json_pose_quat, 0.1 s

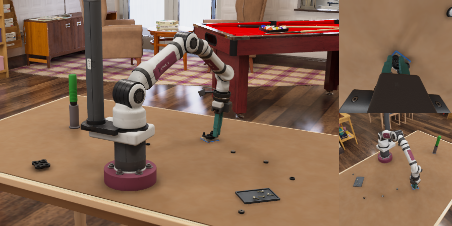R 502 -91 30, 1 10 -99, -100 0 -1, 16. Camera -1351 -843 701, 85 44 -28, 46 -89 1
{"arm": {"position": [0.502, -0.091, 0.030], "rotation": [0.041, -0.706, 0.707, 0.031], "gripper": 0.016}}

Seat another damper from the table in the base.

{"arm": {"position": [0.502, -0.089, 0.027], "rotation": [0.015, -0.707, 0.707, 0.000], "gripper": 0.000}}
